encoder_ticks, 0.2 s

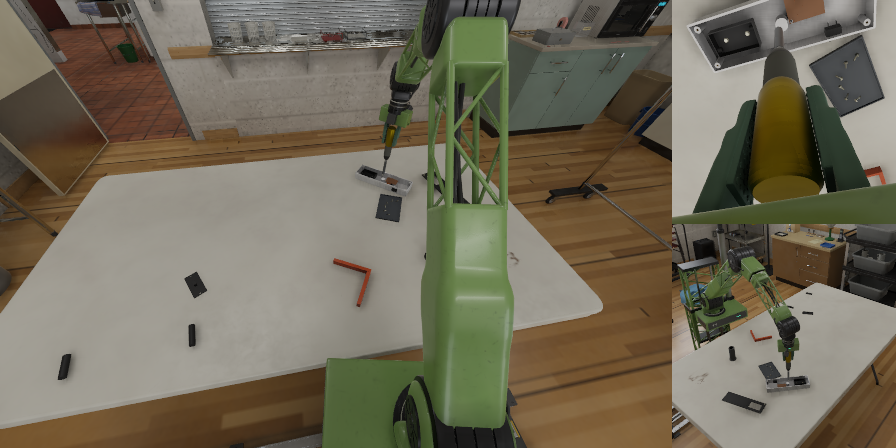R joints 0 45 80 5 62 28, 955 15 201, -11 9 -99, -51 -86 -2, 34. Torso joints 587. Base. Head 2 48. Camera 19 197 747, 67 2 -74, 3 -100 0
2051,2557,2960,2107,2754,2361,34,587,0,0,2048,2070,2593

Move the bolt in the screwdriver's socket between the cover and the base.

2057,2553,2968,2099,2757,2359,0,587,0,0,2048,2070,2593
